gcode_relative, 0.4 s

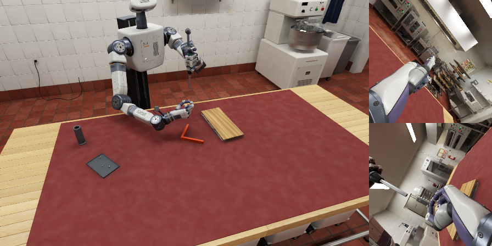R 621 -129 178, -19 92 35, 98 17 8, 0, tips 18 41 106, 19 54 108, 7 45 63, -10 43 56, -22 41 51. L 634 -200 440, 14 -99 -2, -99 -14 -1, 0, tips 66 -95 79, 22 -45 77, 5 -42 77, -11 -41 76, -30 -49 78. Base. Camera 1376 -936 833, -57 57 -59, 71 70 0

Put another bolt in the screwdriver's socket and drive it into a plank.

T1 G91 G1 X0.4 Y-0.1 Z0.0
T2 G91 G1 X11.2 Y-0.5 Z-38.1 A0.2 B-0.5 C11.9 S0.0
